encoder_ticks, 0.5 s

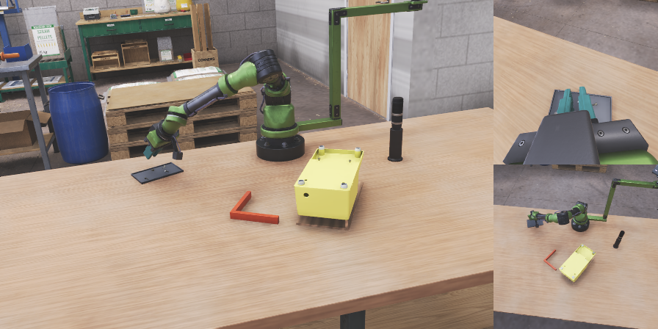R joints 16 61 -70 117 21 25 49, 3 -443 69, -59 -44 -68, -61 79 1, 15. Camera 1510 -410 604, -91 17 -38, 21 97 -7
2228,2746,1247,3381,2285,2329,2603,15

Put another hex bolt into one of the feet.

2229,2746,1248,3381,2285,2329,2603,15
